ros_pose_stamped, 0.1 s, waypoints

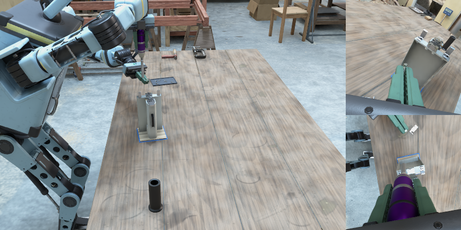R 452 6 392, -1 0 -100, 99 17 -1, 32. L 455 108 184, 54 -77 -33, -78 -61 15, 2. Base. Camera 533 -1383 831, 3 87 -49, 100 -4 -1
right_pose: {position: {x: 0.4519, y: 0.0056, z: 0.3921}, orientation: {x: -0.644, y: -0.765, z: 0.001, w: 0.004}}
right_gripper: {position: 0.0320}
left_pose: {position: {x: 0.4554, y: 0.1076, z: 0.1842}, orientation: {x: 0.753, y: -0.317, z: 0.489, w: 0.307}}
left_gripper: {position: 0.0024}
base: {forward: 0.0000, left: 0.0000, turn_left: 0.000}

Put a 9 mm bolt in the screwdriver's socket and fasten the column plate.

right_pose: {position: {x: 0.4515, y: 0.0055, z: 0.3931}, orientation: {x: -0.645, y: -0.765, z: -0.002, w: 0.004}}
right_gripper: {position: 0.0003}
left_pose: {position: {x: 0.4437, y: 0.0632, z: 0.2036}, orientation: {x: 0.701, y: -0.334, z: 0.548, w: 0.310}}
left_gripper: {position: 0.0049}
base: {forward: 0.0000, left: -0.0002, turn_left: 0.000}
